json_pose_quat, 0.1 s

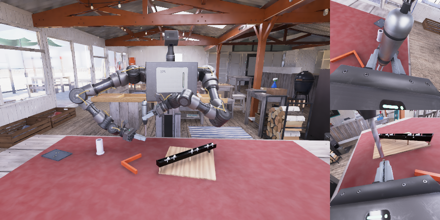R 283 -201 77, 34 91 -23, 94 -34 0, 2. L 286 -192 221, -8 -87 -48, -100 9 0, 35. Base. Camera 1359 -188 527, -96 11 -24, 11 99 0
{"right": {"position": [0.283, -0.201, 0.077], "rotation": [0.354, -0.644, -0.450, -0.508], "gripper": 0.002}, "left": {"position": [0.286, -0.192, 0.221], "rotation": [0.377, 0.581, -0.634, 0.343], "gripper": 0.035}, "base": [0.000, 0.000, 0.000]}

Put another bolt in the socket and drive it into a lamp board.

{"right": {"position": [0.282, -0.200, 0.080], "rotation": [0.354, -0.643, -0.450, -0.508], "gripper": 0.005}, "left": {"position": [0.286, -0.191, 0.222], "rotation": [0.378, 0.581, -0.634, 0.344], "gripper": 0.000}}
